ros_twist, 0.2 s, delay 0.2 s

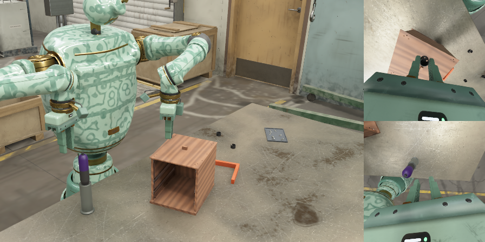R 341 -342 268, 0 -1 -100, 29 -96 1, 24. L 468 -21 242, -1 0 -100, -52 85 1, 22. Base. Camera 1247 -921 809, -57 71 -40, 77 64 3

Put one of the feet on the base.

right_twist: {linear: {x: 0.000, y: 0.000, z: 0.000}, angular: {x: 0.00, y: 0.00, z: 0.00}}
right_gripper: {position: 0.024}
left_twist: {linear: {x: 0.015, y: -0.072, z: -0.033}, angular: {x: 0.00, y: 0.01, z: -0.30}}
left_gripper: {position: 0.000}
cmd_vel: {linear: {x: 0.000, y: 0.000}, angular: {z: 0.00}}
